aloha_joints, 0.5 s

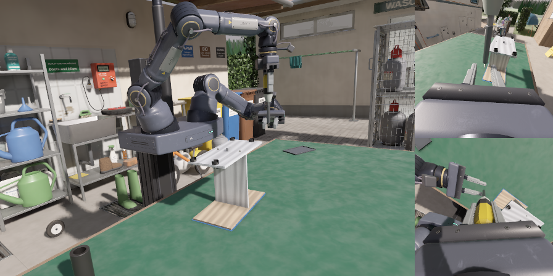R joints -17 51 41 71 -43 87 16, 466 70 369, 0 -1 -100, 70 -72 0, 33. L joints 74 101 81 114 117 -36 -57, 463 79 222, 34 -92 -19, -94 -35 0, 32. Torso joints 596. Base. Camera 929 -908 436, -61 76 -23, 79 61 -7
[1.298, 1.764, 1.413, 1.983, 2.045, -0.631, -0.992, 0.29, -0.294, 0.892, 0.715, 1.245, -0.759, 1.513, 0.288, 0.30, 0.596, 0.000, 0.000, 0.000]

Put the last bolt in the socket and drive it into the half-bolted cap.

[1.345, 1.771, 1.429, 1.984, 2.074, -0.676, -1.031, 0.29, -0.292, 0.875, 0.744, 1.215, -0.759, 1.564, 0.279, 0.00, 0.595, 0.000, 0.000, 0.000]
